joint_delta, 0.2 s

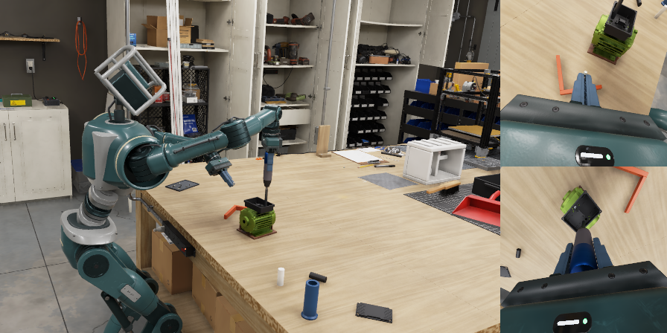R joints 115 29 -106 70 -68 94 -121, 552 -186 272, 1 0 -100, 34 94 1, 35. L joints 72 45 -80 103 -92 41 -14, 516 47 133, 31 -71 -64, -92 -40 0, 2. Torso joints 323. Base. Camera -424 -1723 795, 48 83 -28, 87 -49 6

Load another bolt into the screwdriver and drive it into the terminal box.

R496501499503499496501465 L456420562386694537214498
